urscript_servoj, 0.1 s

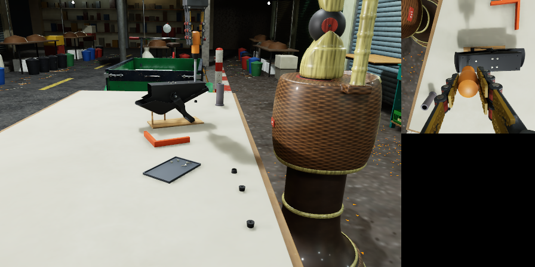R joints 9 0 23 100 0 57 57, 521 -79 342, -1 0 -100, 91 41 -1, 36. Torso joints 232. Base. Camera 461 1291 400, 2 -95 -31, -100 -3 1
servoj([0.1647, 0.0064, 0.4055, 1.7457, 0.0069, 0.9887, 0.9869])
rq_move(185)
set_torso([0.232])
set_base([0.000, 0.000, 0.0000])

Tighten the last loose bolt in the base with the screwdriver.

servoj([0.1628, 0.0003, 0.4026, 1.7476, 0.0046, 0.9938, 0.9903])
rq_move(217)
set_base([0.000, 0.000, -0.0001])
